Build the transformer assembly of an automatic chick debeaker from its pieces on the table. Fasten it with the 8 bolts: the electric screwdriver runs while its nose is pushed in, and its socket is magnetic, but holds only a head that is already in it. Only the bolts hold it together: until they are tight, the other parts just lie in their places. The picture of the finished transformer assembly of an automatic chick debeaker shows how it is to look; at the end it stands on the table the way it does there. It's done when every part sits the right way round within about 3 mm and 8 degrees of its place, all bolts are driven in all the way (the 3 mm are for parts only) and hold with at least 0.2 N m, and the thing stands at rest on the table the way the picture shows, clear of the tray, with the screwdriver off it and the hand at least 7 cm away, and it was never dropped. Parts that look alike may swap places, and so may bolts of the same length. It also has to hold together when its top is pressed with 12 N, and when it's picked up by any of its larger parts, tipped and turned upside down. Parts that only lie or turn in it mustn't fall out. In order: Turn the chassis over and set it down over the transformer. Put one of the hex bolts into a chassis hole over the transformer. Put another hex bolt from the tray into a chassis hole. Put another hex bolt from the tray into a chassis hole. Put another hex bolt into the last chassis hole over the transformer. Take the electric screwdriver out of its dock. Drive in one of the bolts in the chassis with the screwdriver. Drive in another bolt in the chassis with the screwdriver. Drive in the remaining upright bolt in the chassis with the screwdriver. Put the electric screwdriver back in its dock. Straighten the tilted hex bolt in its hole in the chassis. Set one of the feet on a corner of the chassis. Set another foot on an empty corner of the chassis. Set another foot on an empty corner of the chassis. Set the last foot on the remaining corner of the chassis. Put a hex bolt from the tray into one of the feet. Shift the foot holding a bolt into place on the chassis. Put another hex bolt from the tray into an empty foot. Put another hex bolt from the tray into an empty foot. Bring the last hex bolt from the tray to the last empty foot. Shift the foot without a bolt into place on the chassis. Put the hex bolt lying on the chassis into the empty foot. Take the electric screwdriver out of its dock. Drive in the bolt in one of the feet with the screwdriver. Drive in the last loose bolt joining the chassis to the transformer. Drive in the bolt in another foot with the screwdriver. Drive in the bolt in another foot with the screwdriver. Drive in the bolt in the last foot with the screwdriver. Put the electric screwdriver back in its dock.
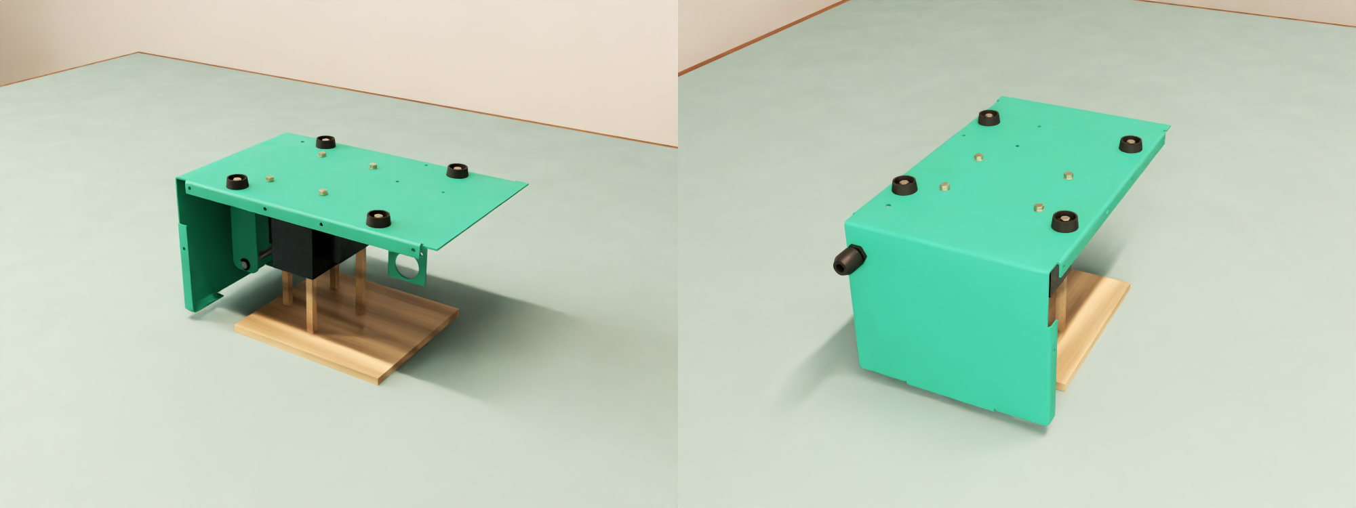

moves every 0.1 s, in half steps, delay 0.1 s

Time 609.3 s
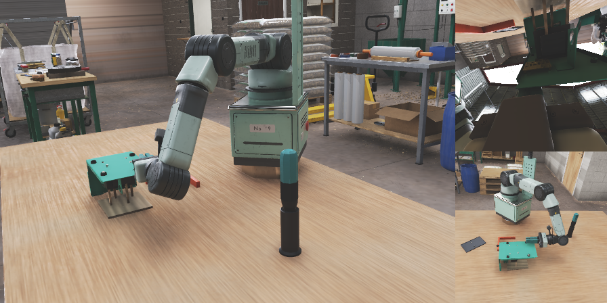C517 R440584523458505591409500458005e490519516

hold
Re510500495
hold
hold
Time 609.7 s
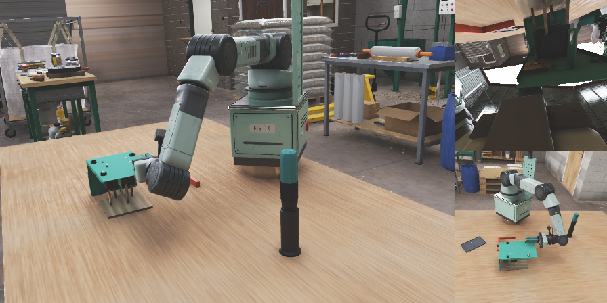C517 R440584523458505591409500458005e491519516

hold
hold
hold
hold
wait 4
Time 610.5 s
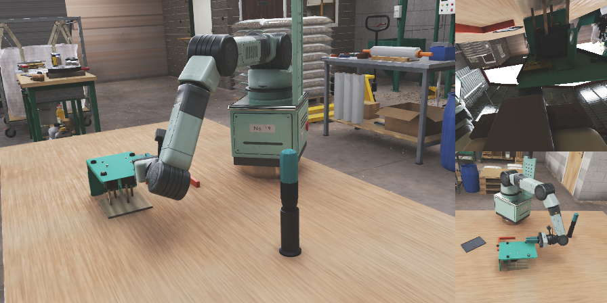C517 R440584523458505591409500458005e491519515

hold
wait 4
R500500500500500500509
hold
hold
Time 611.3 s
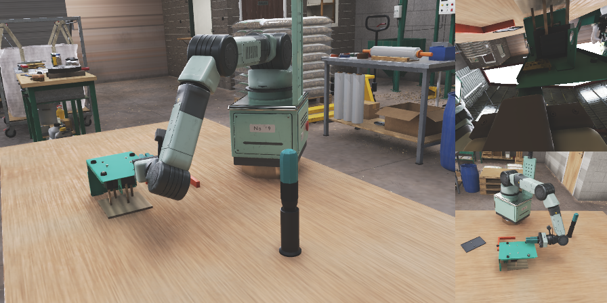C517 R440584523458505591409500458005e491519515

R500500500500500500509
R500500500500500500515
R500500500500500500504
R500498500500500500497
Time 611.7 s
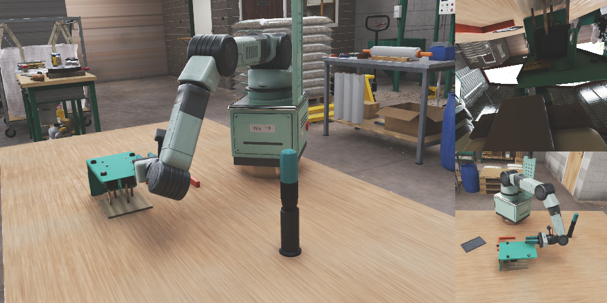C517 R440584523458505591409500458021e491519515

R500496500
R500494500500500500513
R500494500
hold
